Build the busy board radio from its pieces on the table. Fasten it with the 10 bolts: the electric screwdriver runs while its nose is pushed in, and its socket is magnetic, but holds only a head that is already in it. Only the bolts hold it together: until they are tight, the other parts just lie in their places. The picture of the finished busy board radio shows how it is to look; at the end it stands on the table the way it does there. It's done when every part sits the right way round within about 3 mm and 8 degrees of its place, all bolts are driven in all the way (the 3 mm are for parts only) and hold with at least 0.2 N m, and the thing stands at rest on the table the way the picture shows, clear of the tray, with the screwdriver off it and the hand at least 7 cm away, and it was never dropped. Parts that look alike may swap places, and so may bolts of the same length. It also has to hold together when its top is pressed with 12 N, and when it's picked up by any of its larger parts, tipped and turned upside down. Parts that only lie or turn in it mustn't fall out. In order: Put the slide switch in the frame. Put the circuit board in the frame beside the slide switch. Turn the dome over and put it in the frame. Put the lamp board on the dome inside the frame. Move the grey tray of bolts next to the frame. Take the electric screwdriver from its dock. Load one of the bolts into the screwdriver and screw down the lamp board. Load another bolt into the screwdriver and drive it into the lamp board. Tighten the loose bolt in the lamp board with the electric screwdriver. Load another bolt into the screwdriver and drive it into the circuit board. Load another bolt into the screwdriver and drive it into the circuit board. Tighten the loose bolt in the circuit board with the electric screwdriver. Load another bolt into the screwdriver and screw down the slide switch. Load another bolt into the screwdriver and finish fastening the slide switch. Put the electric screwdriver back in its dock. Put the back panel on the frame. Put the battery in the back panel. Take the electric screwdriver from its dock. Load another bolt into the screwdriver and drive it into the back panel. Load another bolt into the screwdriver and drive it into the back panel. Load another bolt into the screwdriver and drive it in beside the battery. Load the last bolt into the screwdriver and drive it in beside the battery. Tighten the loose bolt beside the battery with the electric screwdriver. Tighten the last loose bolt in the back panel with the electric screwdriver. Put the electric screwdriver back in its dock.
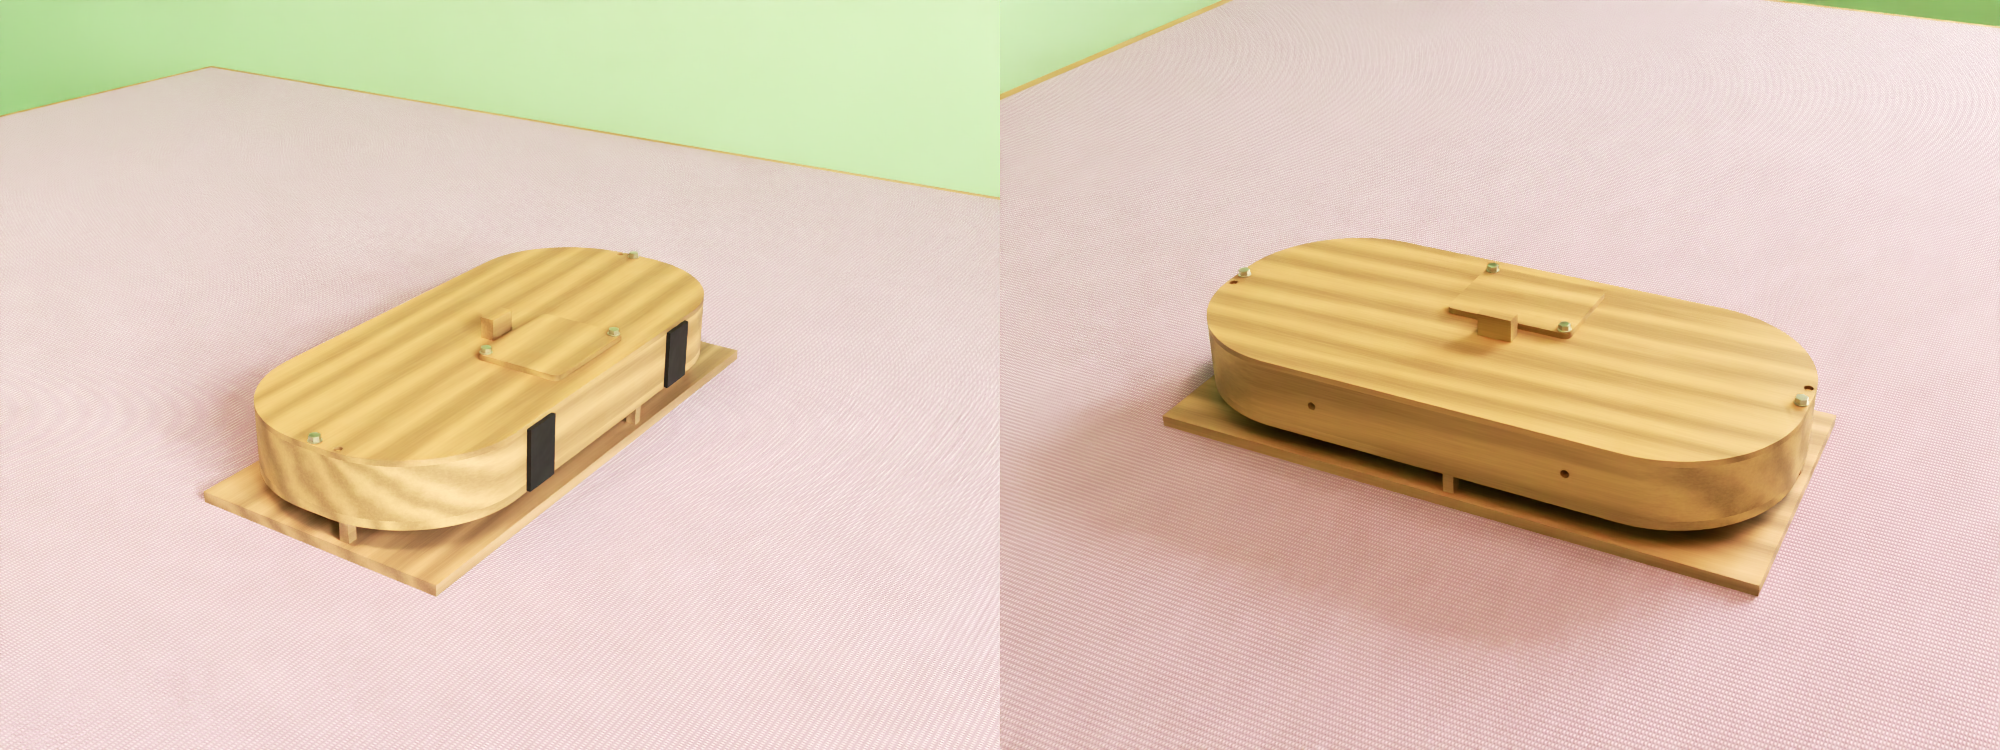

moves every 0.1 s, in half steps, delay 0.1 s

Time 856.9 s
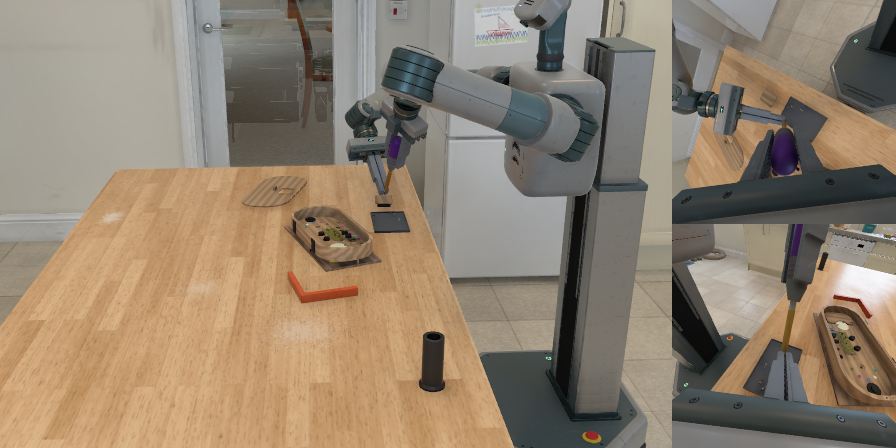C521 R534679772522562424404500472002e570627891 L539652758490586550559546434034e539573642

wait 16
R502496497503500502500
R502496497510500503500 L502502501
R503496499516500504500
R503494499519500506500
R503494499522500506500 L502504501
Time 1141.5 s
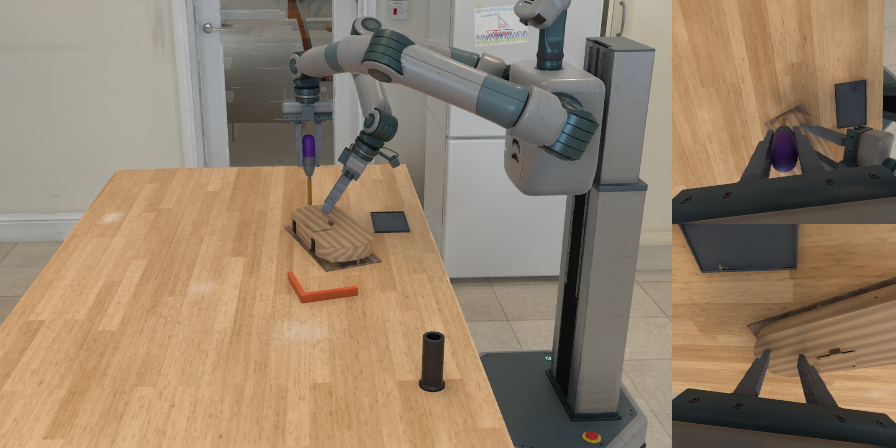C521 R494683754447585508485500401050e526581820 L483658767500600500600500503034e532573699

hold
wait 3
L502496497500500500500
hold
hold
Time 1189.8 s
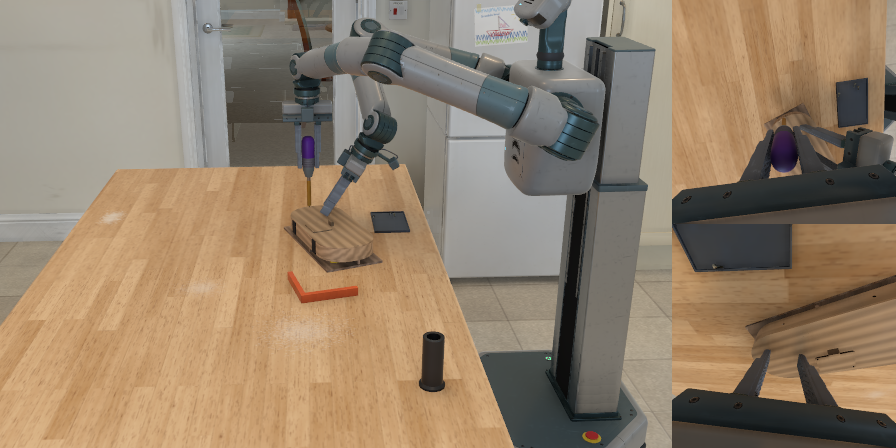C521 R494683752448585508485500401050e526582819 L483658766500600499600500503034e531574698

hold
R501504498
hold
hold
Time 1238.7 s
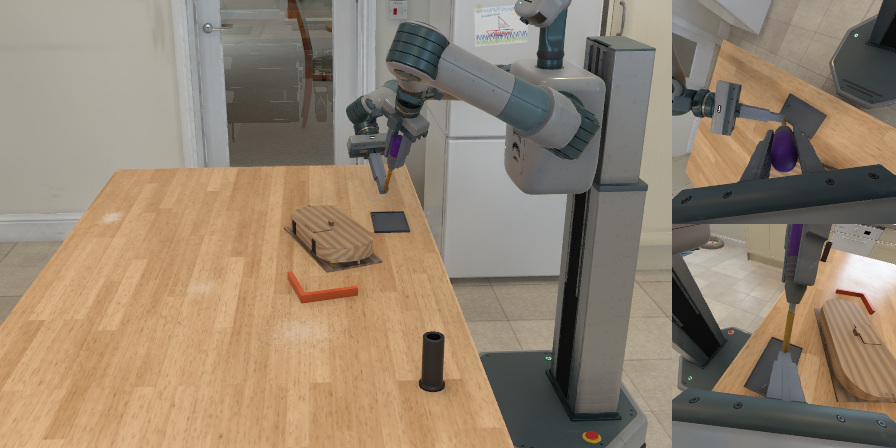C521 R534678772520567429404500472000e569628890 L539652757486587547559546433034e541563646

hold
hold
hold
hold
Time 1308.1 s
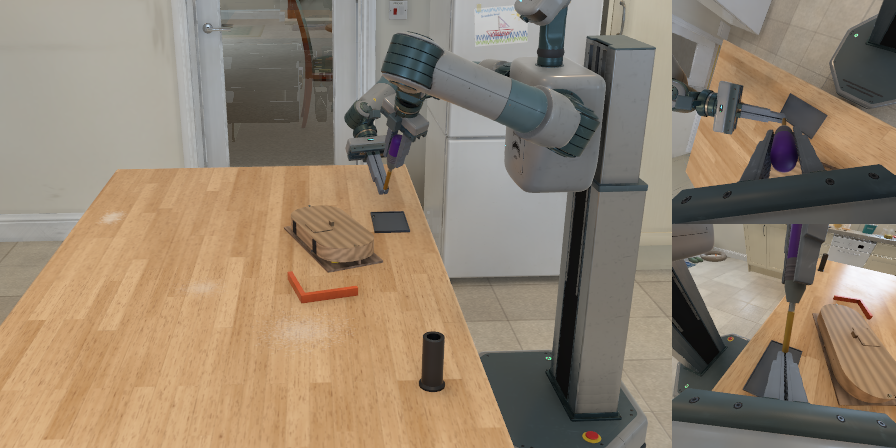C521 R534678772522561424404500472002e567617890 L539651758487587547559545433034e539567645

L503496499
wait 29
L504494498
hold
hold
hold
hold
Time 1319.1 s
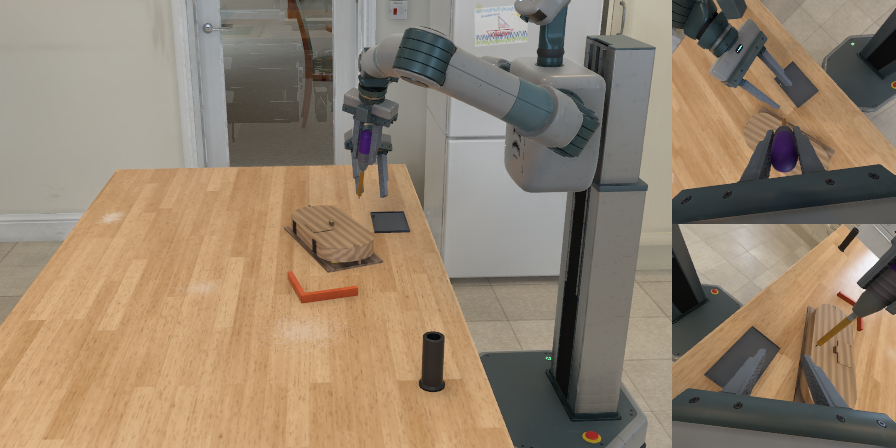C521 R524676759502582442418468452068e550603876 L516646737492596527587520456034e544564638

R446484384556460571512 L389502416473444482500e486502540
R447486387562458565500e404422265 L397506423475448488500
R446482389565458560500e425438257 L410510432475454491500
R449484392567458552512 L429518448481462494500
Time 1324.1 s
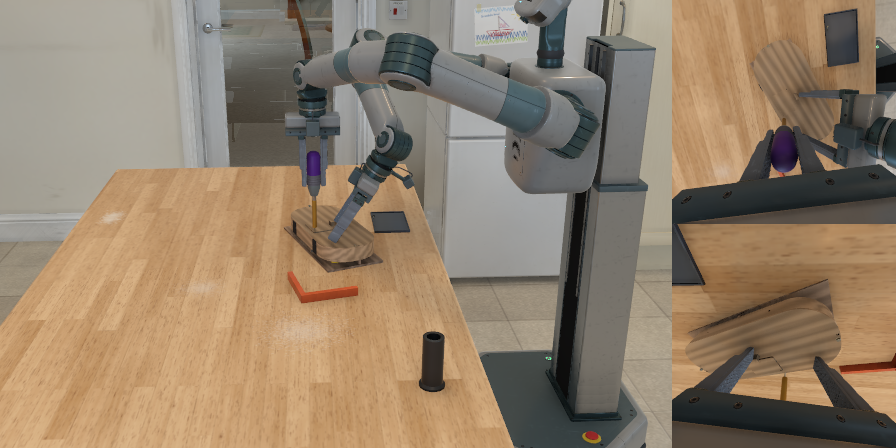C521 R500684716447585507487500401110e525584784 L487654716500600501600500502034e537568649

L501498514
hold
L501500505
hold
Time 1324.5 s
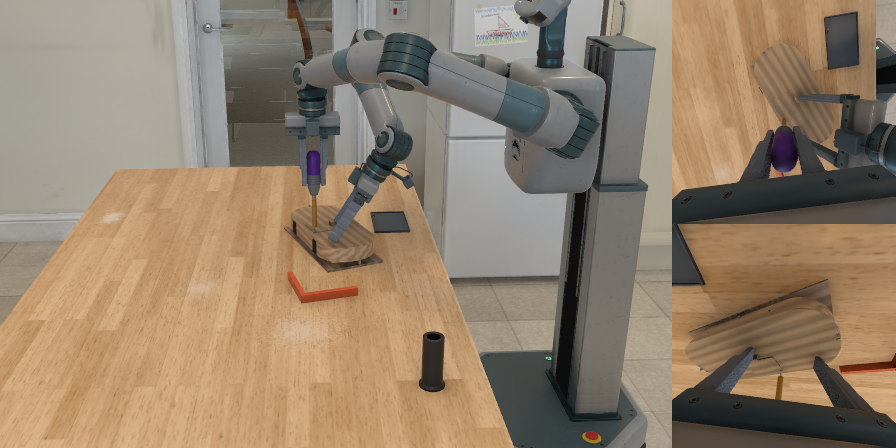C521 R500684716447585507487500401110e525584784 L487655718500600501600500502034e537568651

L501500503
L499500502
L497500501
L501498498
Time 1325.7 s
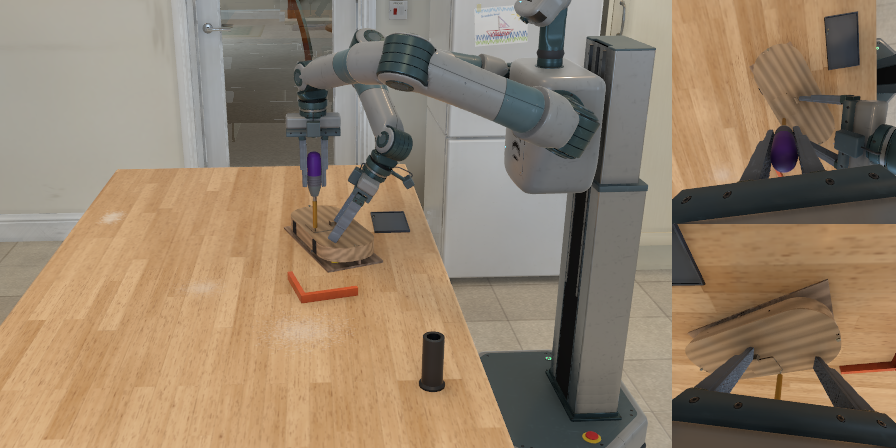C521 R500684716447585507487500401110e525584784 L487655718500600501600500502034e537568651

L497496501
L498496499
L501496498
L502496497
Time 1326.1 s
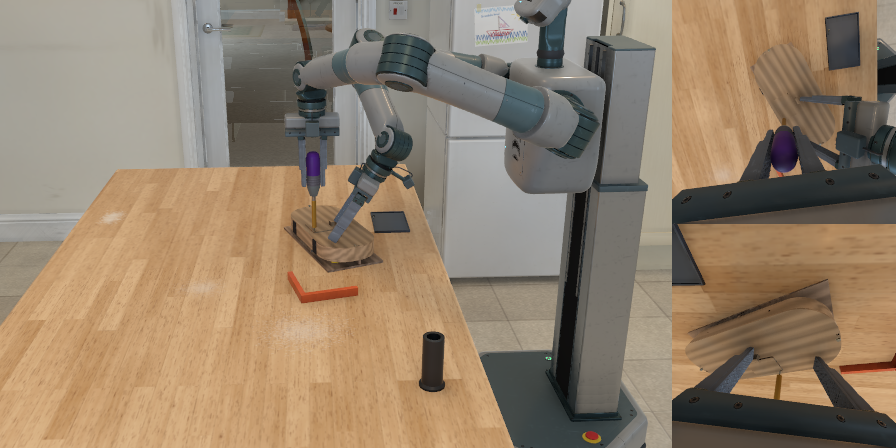C521 R500684716447585507487500401110e525584784 L487655719500600501600500502034e536568651

L504496498
L504498500
hold
L505498503
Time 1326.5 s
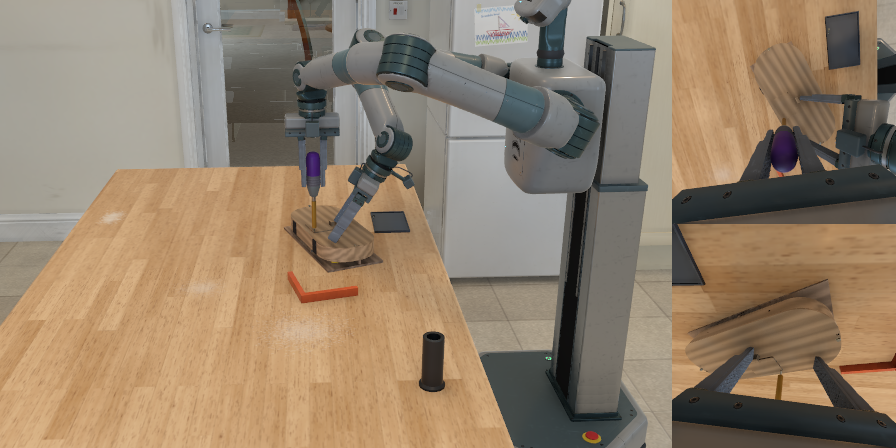C521 R500684716447585507487500401110e525584784 L487655718500600501600500502034e536568651

hold
L502498504
hold
hold
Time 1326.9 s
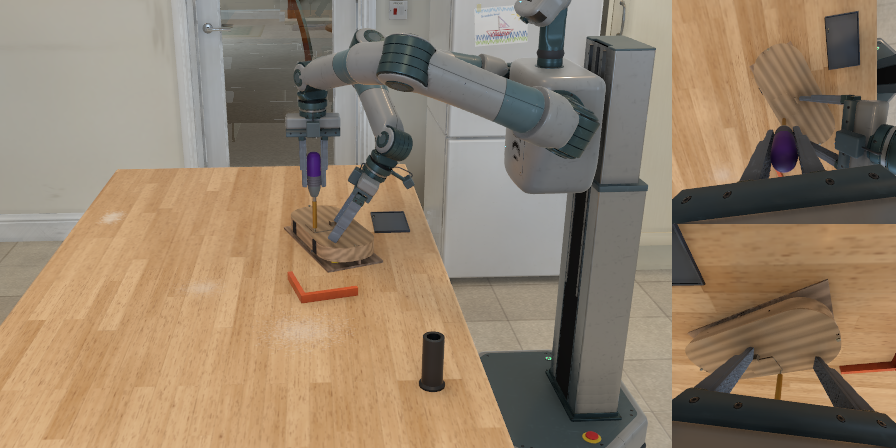C521 R500684716447585507487500401110e525584784 L487656718500600501600500502034e536568651

L501498503
L502500501
L500504500
L500504500
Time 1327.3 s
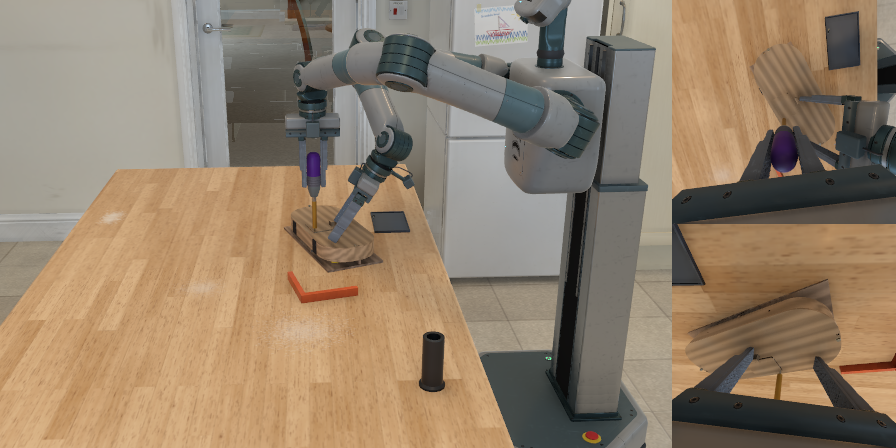C521 R500684716447585507487500401110e525584784 L487656718500600501600500502034e536569651

L502504501
L502504501
R502498501500500500500 L502496501
hold
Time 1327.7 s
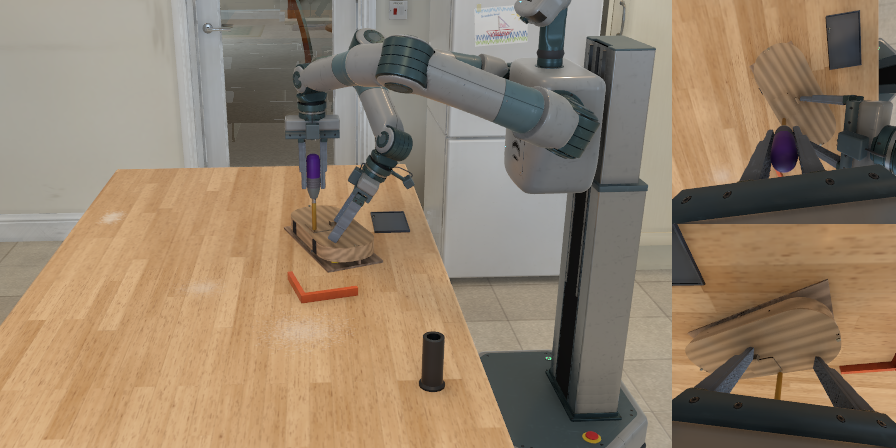C521 R500684716447585507487500401110e525584784 L487657718500600501600500502034e536569651

hold
hold
hold
hold
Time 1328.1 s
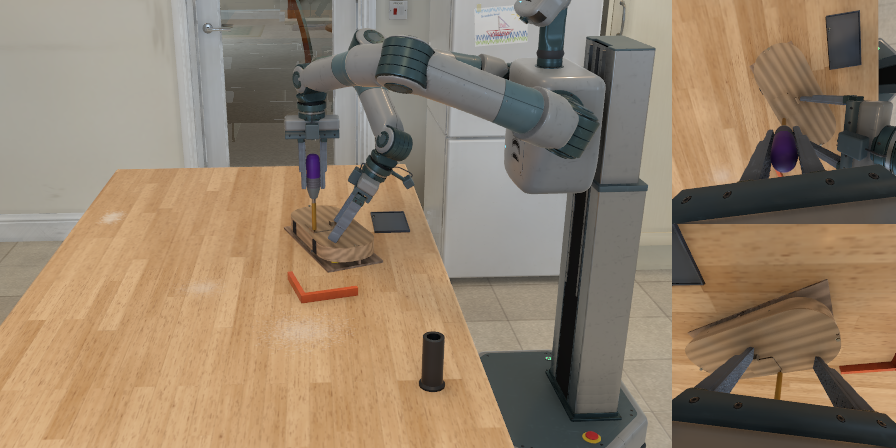C521 R500684716447585507487500401110e525584784 L487657718500600501600500502034e536569651

hold
hold
hold
hold
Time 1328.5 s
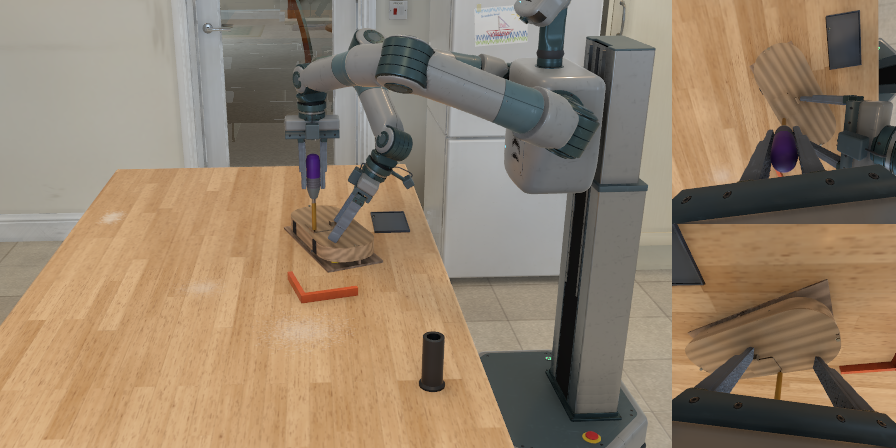C521 R500684716447585507487500401110e525584784 L487657718500600501600500502034e536569651

hold
hold
hold
hold
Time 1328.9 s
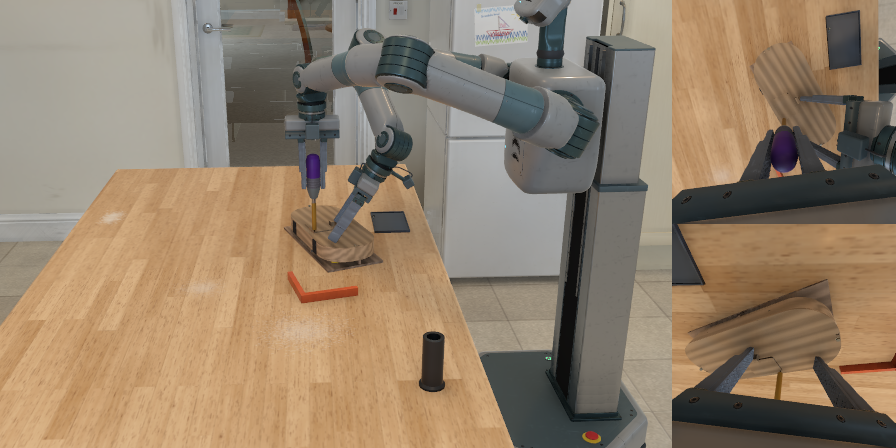C521 R500684716447585507487500401110e525584784 L487657718500600501600500502034e536569651

hold
hold
L499498502
L500498500
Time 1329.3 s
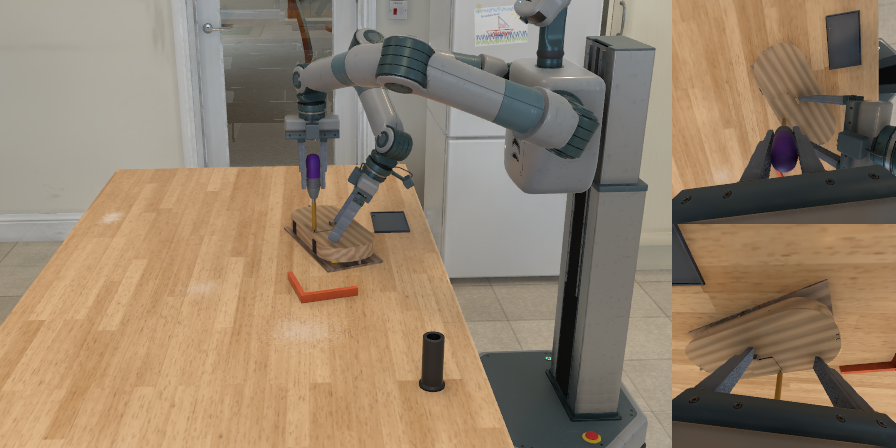C521 R500684716447585507487500401110e525584784 L487657718500600501600500502034e536569651

L502498497
L505498496
L508498498
L509498500
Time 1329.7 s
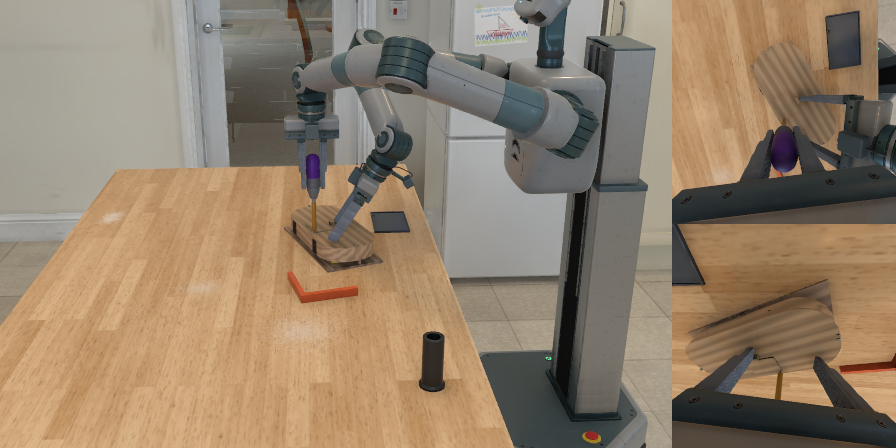C521 R500684716447585507487500401110e525584784 L487657718500600501600500502034e536569650

L507498504
L506498506
L502498508
L501498507
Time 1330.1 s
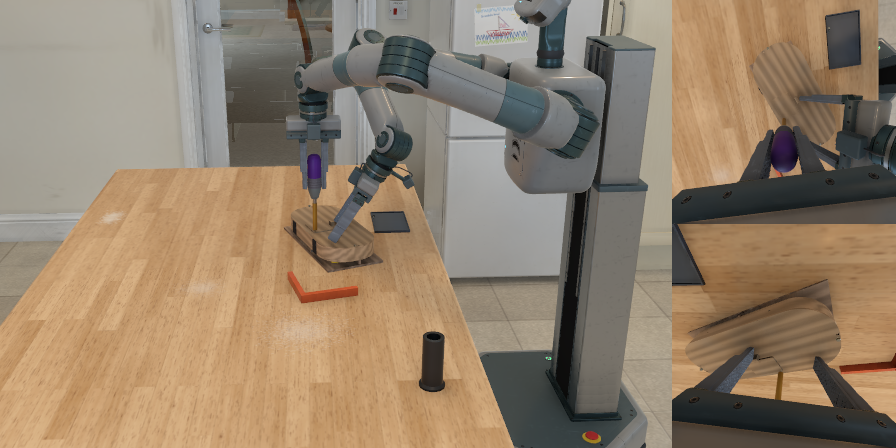C521 R500684716447585507487500401110e525584784 L487657718500600501600500502034e536569650

L497498505
L497498501
hold
L499498497
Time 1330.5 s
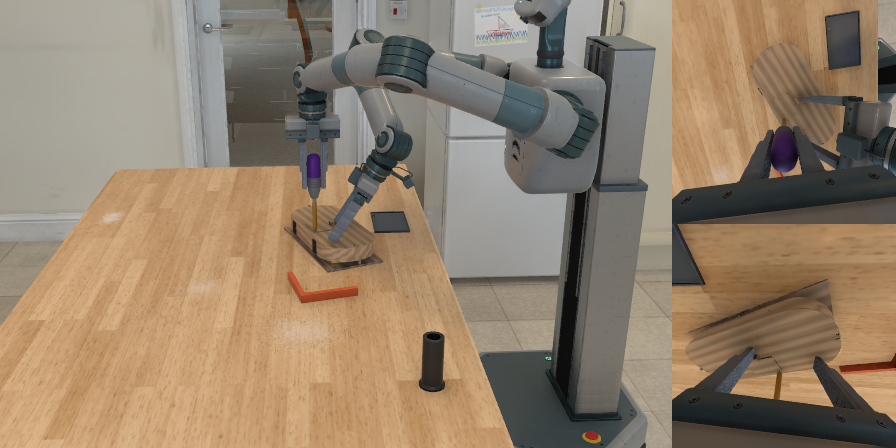C521 R500684716447585507487500401110e525584784 L487657719500600501600500502034e536569651

L502498497
L504498498
L505498499
L506498501
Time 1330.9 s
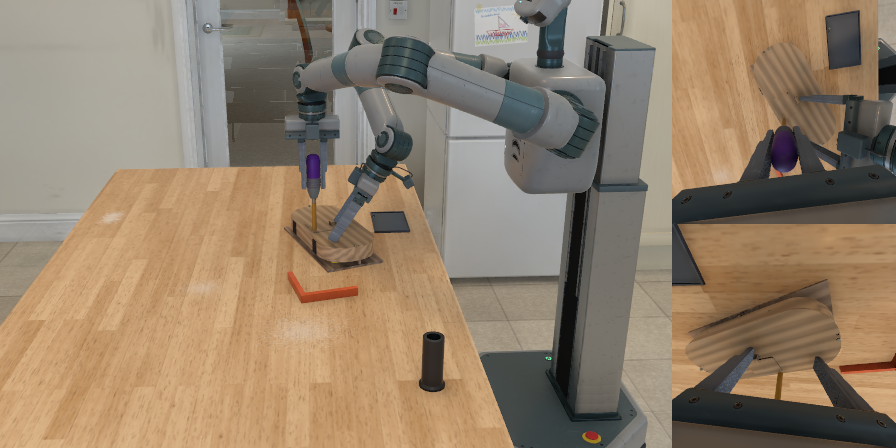C521 R500684716447585507487500401110e525584784 L487657718500600501600500502034e536569650

L507498504
hold
L503498506
hold
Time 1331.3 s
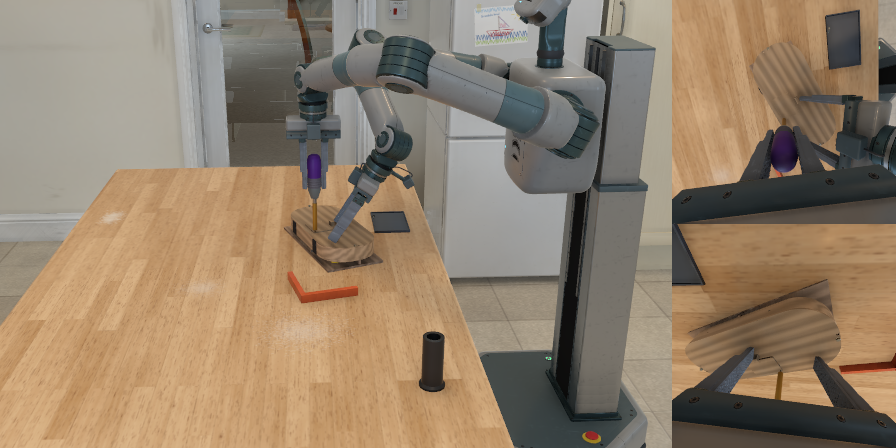C521 R500684716447585507487500401110e525584784 L487657718500600501600500502034e536569650

L498498503
hold
L498498499
hold
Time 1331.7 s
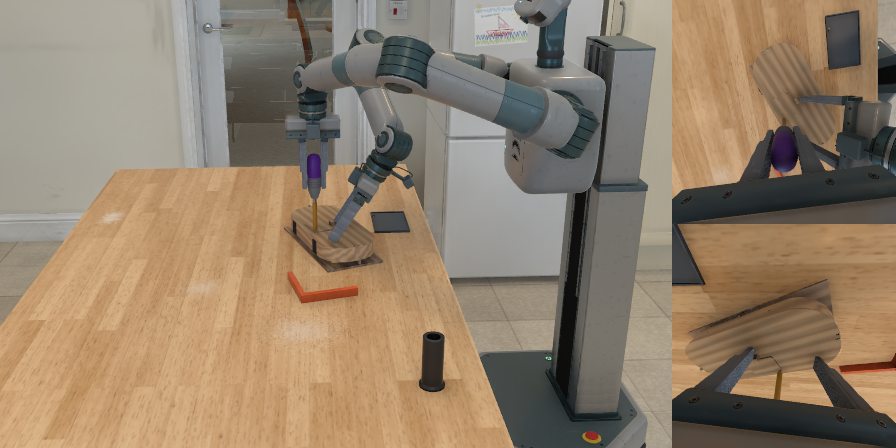C521 R500684716447585507487500401110e525584784 L487657718500600501600500502034e536569651

L501500498
hold
hold
L503500502
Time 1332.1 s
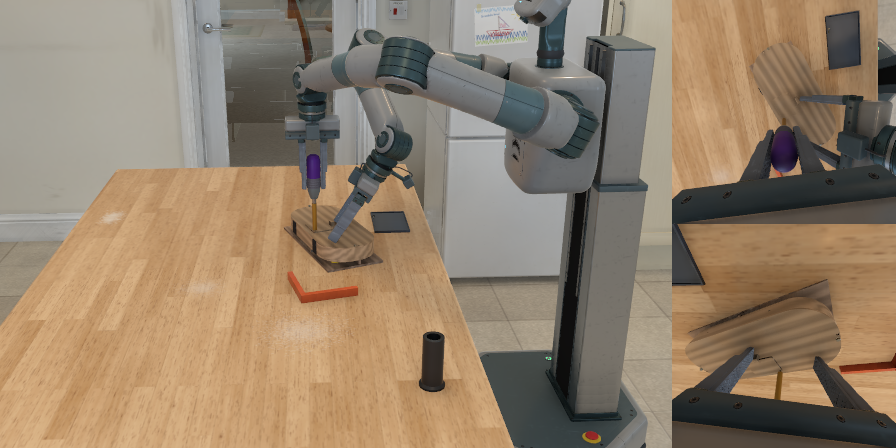C521 R500684716447585507487500401110e525584784 L487657718500600501600500502034e536570651

L502502504
L502504504
L502508501
hold
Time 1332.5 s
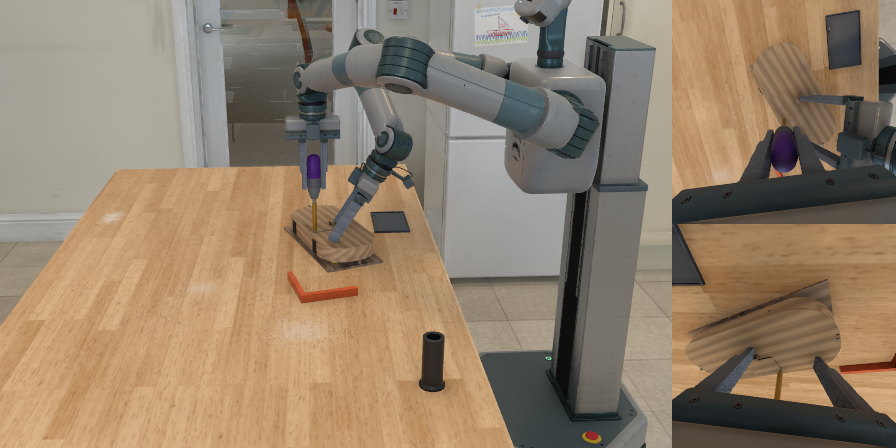C521 R500684716447585507487500401110e525584784 L487657718500600501600500502034e536569651

L502506501
hold
hold
hold
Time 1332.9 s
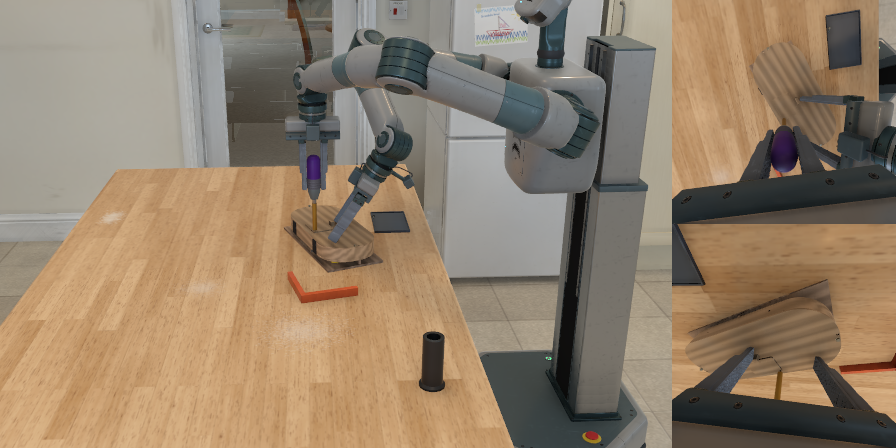C521 R500684716447585507487500401110e525584784 L487657718500600501600500502034e536570651

hold
hold
hold
hold
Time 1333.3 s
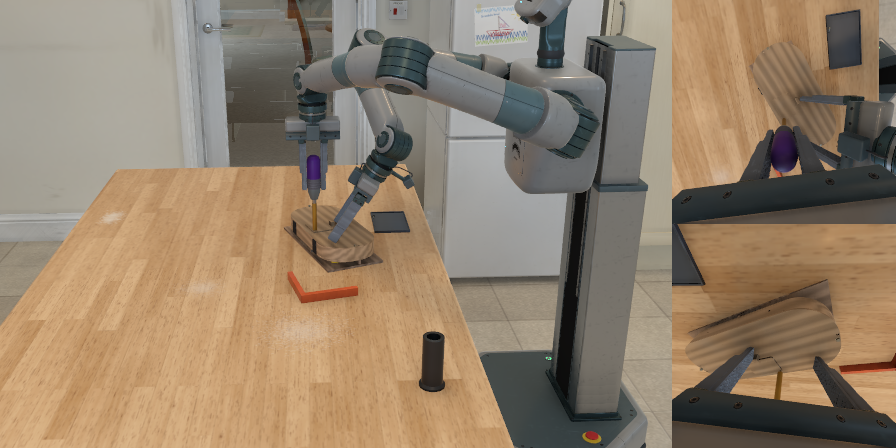C521 R500684716447585507487500401110e525584784 L487657718500600501600500502034e536570651

hold
hold
hold
hold
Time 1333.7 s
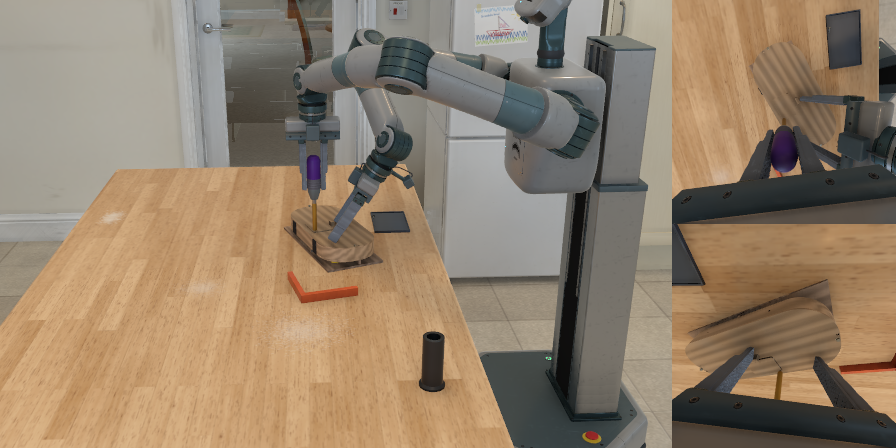C521 R500684716447585507487500401110e525584784 L487657718500600501600500502034e536570651

hold
L502500501
L503496502
hold
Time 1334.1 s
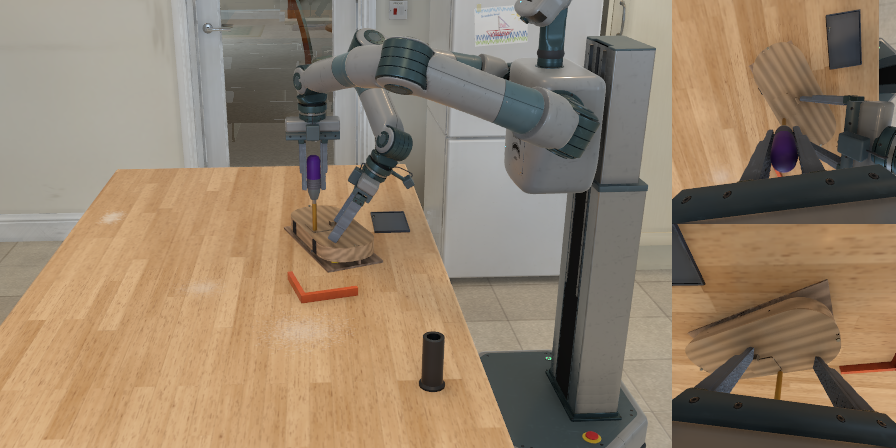C521 R500684716447585507487500401110e525584784 L487657718500600501600500502034e536570651

hold
hold
hold
L502498501
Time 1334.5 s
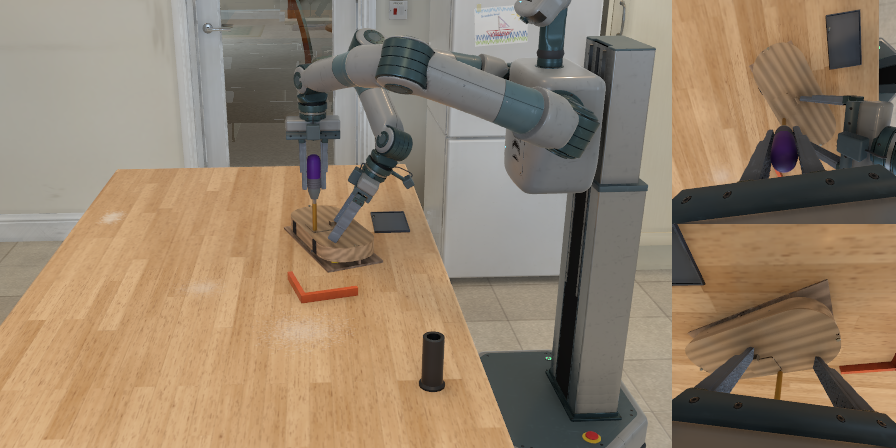C521 R500684716447585507487500401110e525584784 L487657718500600501600500502034e536569651

hold
hold
hold
hold
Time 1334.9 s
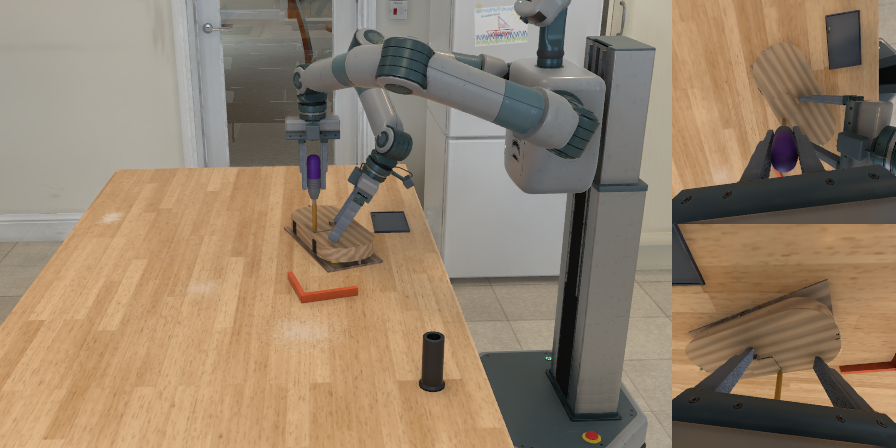C521 R500684716447585507487500401110e525584784 L487657718500600501600500502034e536570651

hold
hold
hold
hold
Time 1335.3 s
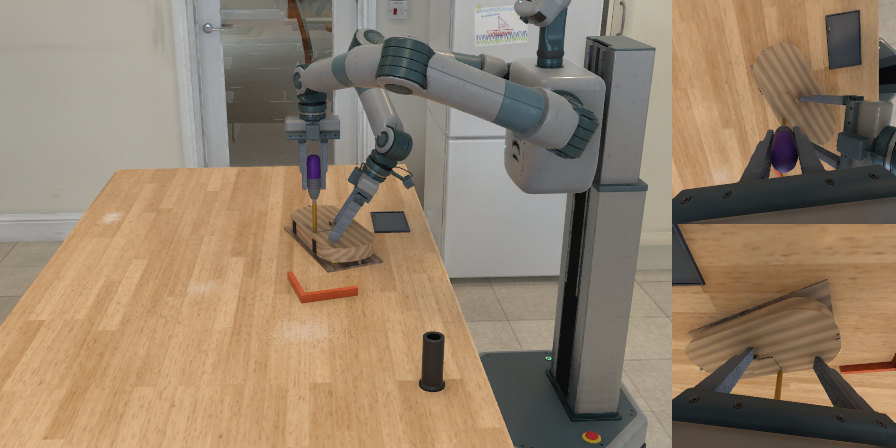C521 R500684716447585507487500401110e525584784 L487657718500600501600500502034e536570651

hold
hold
hold
hold
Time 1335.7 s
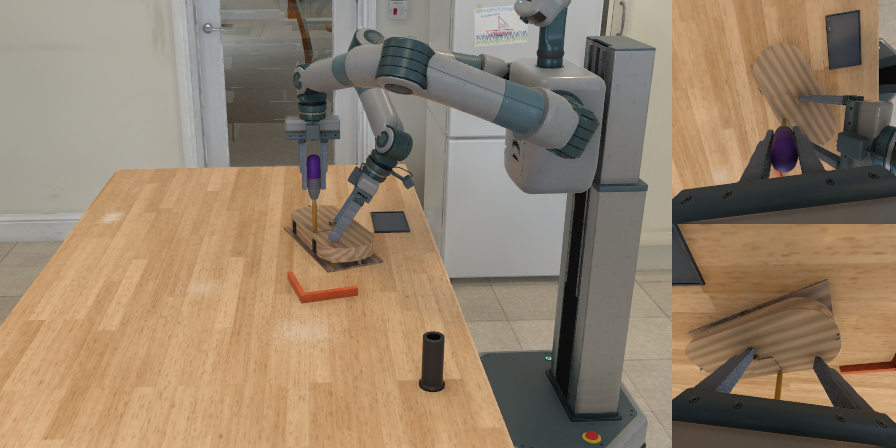C521 R500684716447585507487500401110e525584784 L487657718500600501600500502034e536570651

hold
hold
hold
hold
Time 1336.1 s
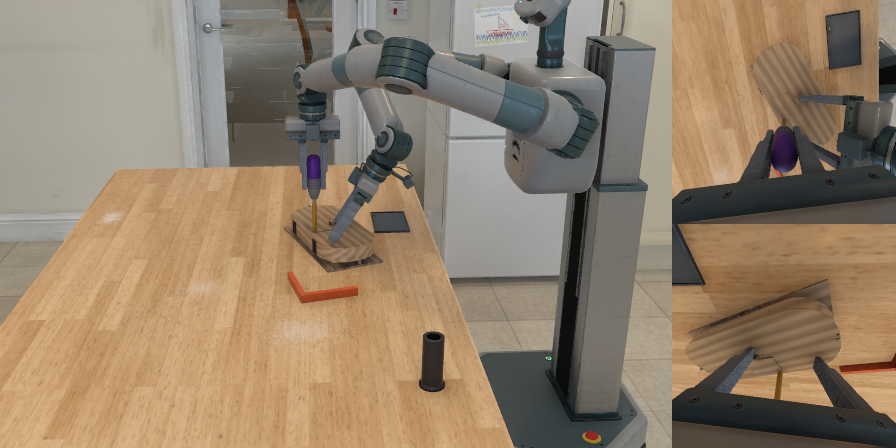C521 R500684716447585507487500401110e525584784 L487657718500600501600500502034e536570651

hold
hold
hold
hold
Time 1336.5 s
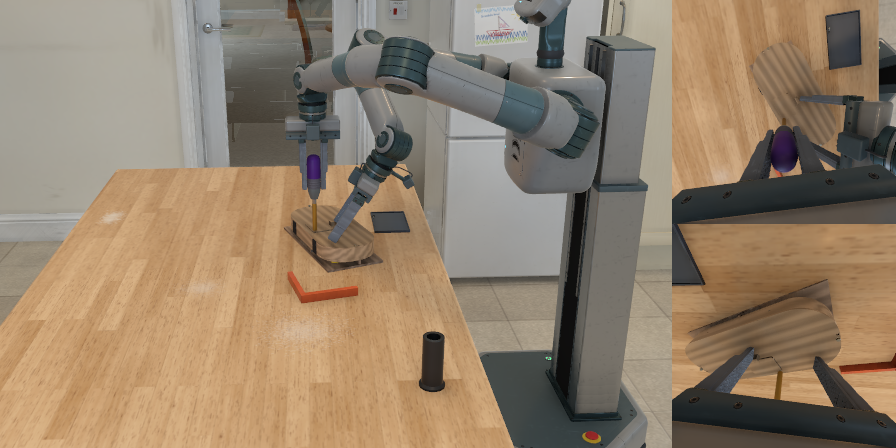C521 R500684716447585507487500401110e525584784 L487657718500600501600500502034e536570651

hold
hold
hold
hold
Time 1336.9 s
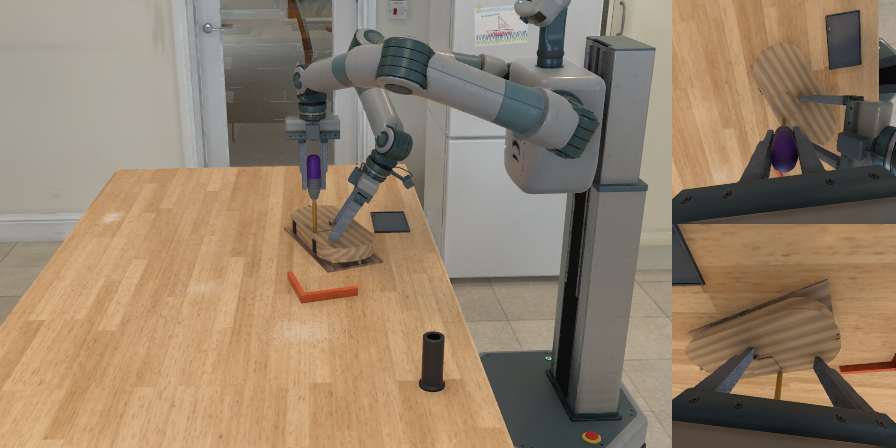C521 R500684716447585507487500401110e525584784 L487657718500600501600500502034e536570651

hold
hold
hold
hold
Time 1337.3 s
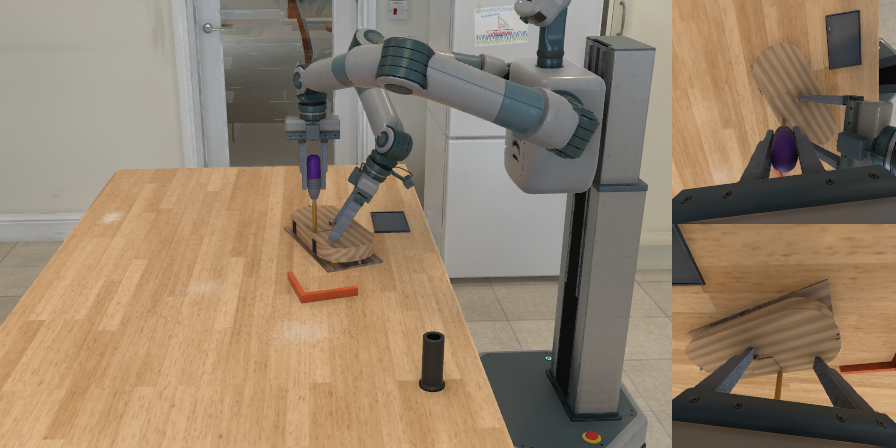C521 R500684716447585507487500401110e525584784 L487657718500600501600500502034e536570651

hold
hold
hold
hold
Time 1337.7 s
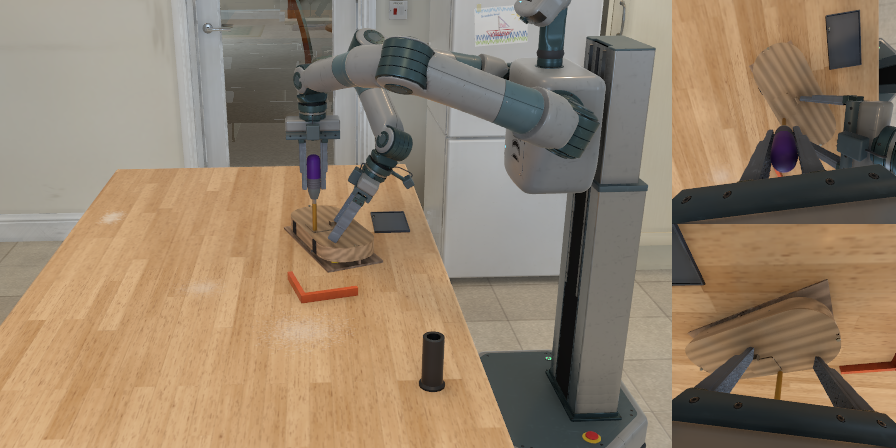C521 R500684716447585507487500401110e525584784 L487657718500600501600500502034e536570651

hold
hold
hold
hold
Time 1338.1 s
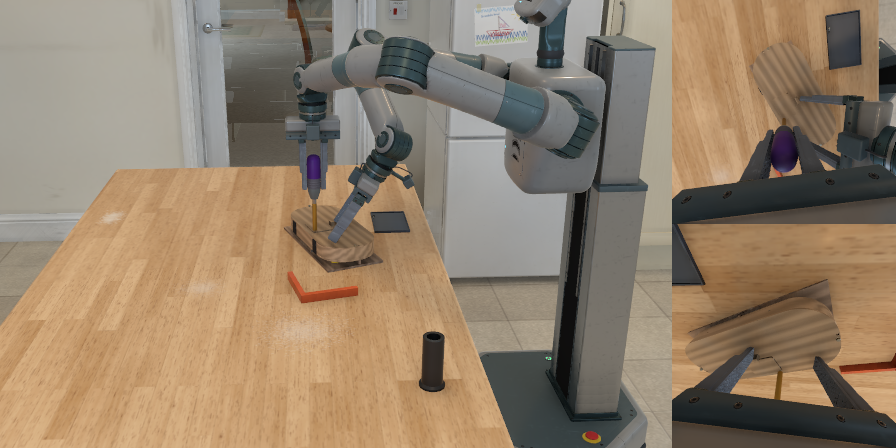C521 R500684716447585507487500401110e525584784 L487657718500600501600500502034e536570651

hold
hold
hold
hold
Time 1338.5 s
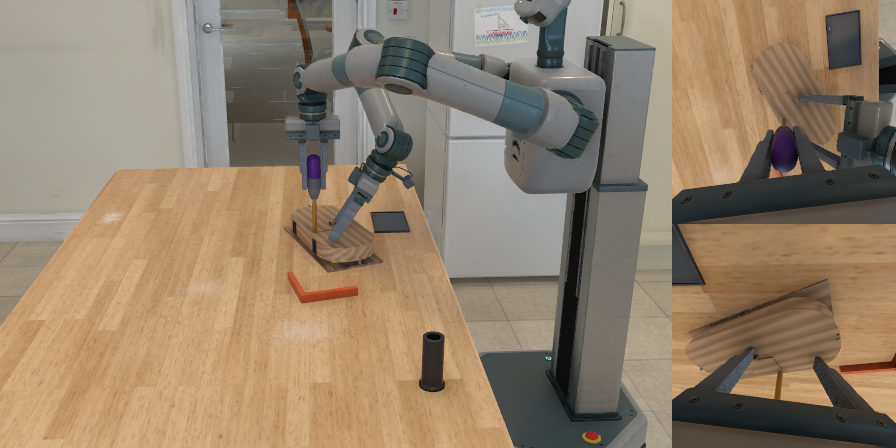C521 R500684716447585507487500401110e525584784 L487657718500600501600500502034e536570651

hold
L503496502
L503492502
L503486502
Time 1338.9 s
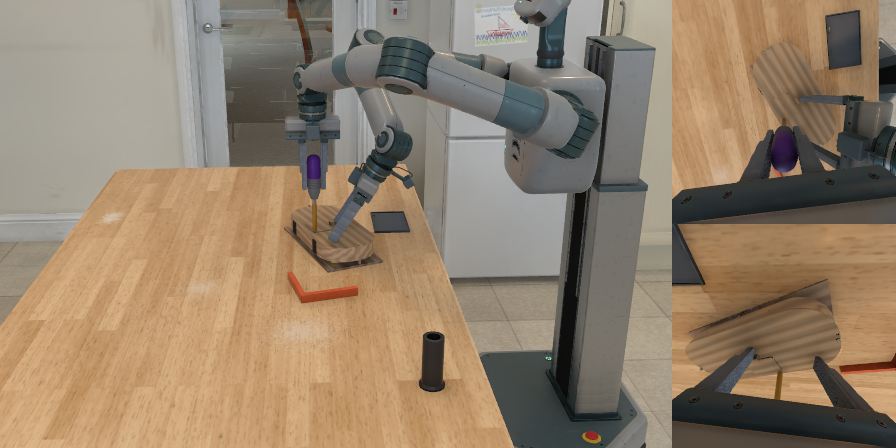C521 R500684716447585507487500401110e525584784 L487657718500600501600500502034e536570651

L503478502
R503494502 L503466502
R503486502 L503458502
R508472502 L501452503
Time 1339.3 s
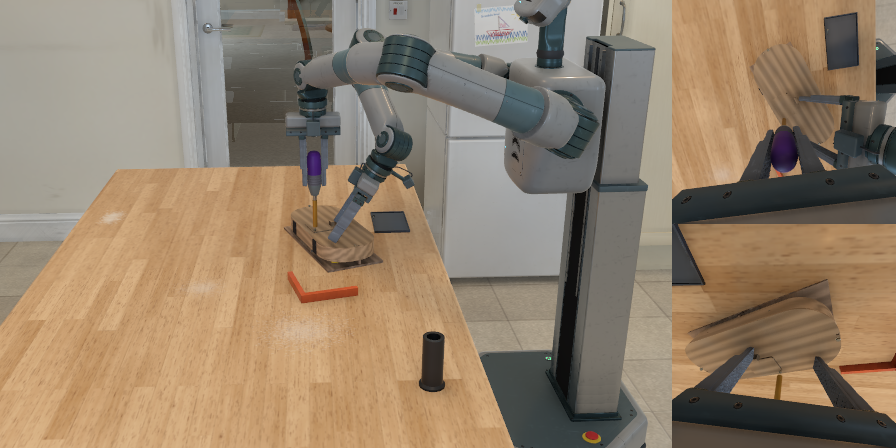C521 R500684716447585507487500401110e525584784 L487654718500600501600500502034e537568651

R512456500 L501448503
R519440499500500500489 L501452503
R530428501501498498500 L502460504
R537430512503492495484 L502470501
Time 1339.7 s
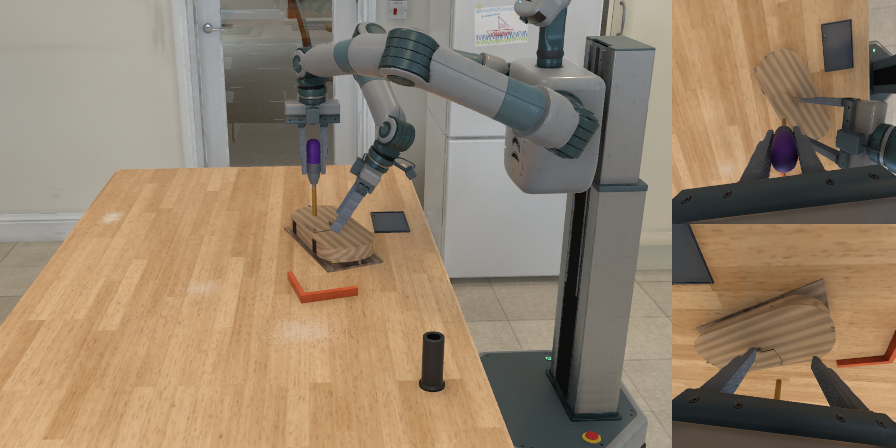C521 R501677716447585507487500401099e526580785 L487647718500600501600500502034e538565651

R544440527507482492500 Le501494507
R546464552513470485485
R548490578517456478500
R545514599521444471486
